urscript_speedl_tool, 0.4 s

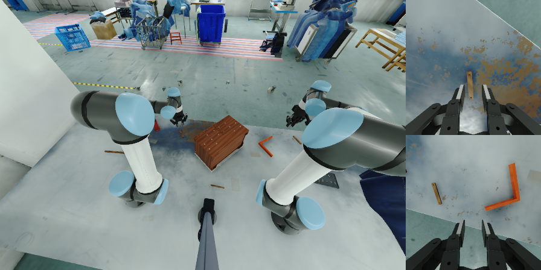R 588 671 599, -1 100 -1, -98 -1 -18, 30. L -175 771 689, 0 100 0, 92 0 39, 30. Camera 856, 0 80 60, 100 0 0

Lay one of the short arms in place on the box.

speedl(in_tool([-0.003, -0.172, 0.138, -0.01, 0.00, -0.23]), a=5) # right
rq_move(166) # right
speedl(in_tool([0.003, -0.010, 0.027, 0.01, -0.01, -0.07]), a=5) # left
rq_move(165) # left
